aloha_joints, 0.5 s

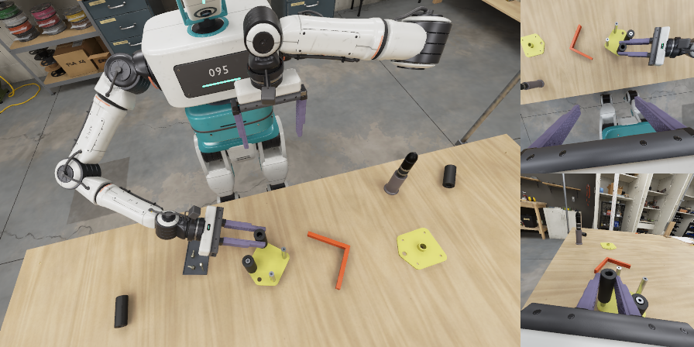R joints 46 46 -76 101 -59 23 -70, 459 7 105, 22 90 -36, 97 -24 -1, 33. L joints 107 32 -74 124 -63 102 -82, 289 96 326, 0 0 -100, 0 -100 0, 128. Torso joints 365. Base. Camera 712 32 799, -56 2 -83, 19 98 -11
[1.872, 0.554, -1.288, 2.172, -1.103, 1.774, -1.438, 1.00, 0.808, 0.808, -1.329, 1.759, -1.032, 0.396, -1.221, 0.25, 0.365, 0.000, 0.000, 0.000]

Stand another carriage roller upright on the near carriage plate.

[1.863, 0.556, -1.295, 2.180, -1.113, 1.767, -1.437, 1.00, 0.743, 0.767, -1.310, 1.681, -0.975, 0.399, -1.345, 0.36, 0.369, 0.000, 0.000, 0.000]
